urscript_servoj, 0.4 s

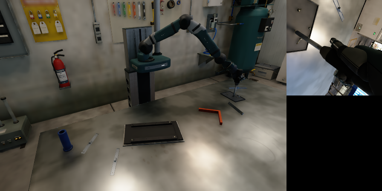R joints -45 54 86 -14 -88, 599 499 144, 88 3 -48, -21 92 -33, 0, tips 67 96 78, 21 32 73, 5 34 71. Torso joints 646. Base. Camera 1212 -543 600, -81 35 -47, 42 91 -5
servoj([-0.7921, 0.9359, 1.5002, -0.2429, -1.5355])
rq_move(255)
set_thumb([0.067, 0.096, 0.078])
set_index([0.021, 0.032, 0.073])
set_middle([0.005, 0.034, 0.071])
set_torso([0.646])
set_base([0.000, 0.000, 0.0000])

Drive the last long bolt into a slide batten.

servoj([-0.7625, 0.9569, 1.4584, -0.2208, -1.5375])
set_thumb([0.064, 0.096, 0.079])
set_index([0.021, 0.033, 0.067])
set_middle([0.005, 0.036, 0.064])
set_base([0.000, 0.000, 0.0002])
